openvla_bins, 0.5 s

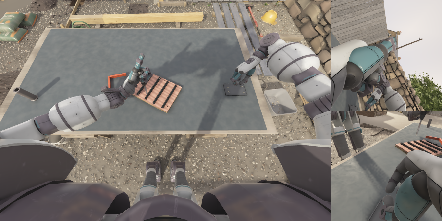R 460 -164 753, -1 74 67, -97 16 -19, 0, tips 24 44 133, 27 73 136, 9 54 93. L -51 -163 547, 92 6 -39, -19 93 -30, 0, tips 85 -118 98, 32 -45 82, 7 -42 72. Base. Head 0 68. Camera 724, 0 -38 -93

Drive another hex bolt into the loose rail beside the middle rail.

170 134 148 171 112 77 0 128 128 128 128 128 128 128 128 128 121 136 144 130 124 127 0 128 128 128 128 128 128 128 128 128 128 128 128 128 128
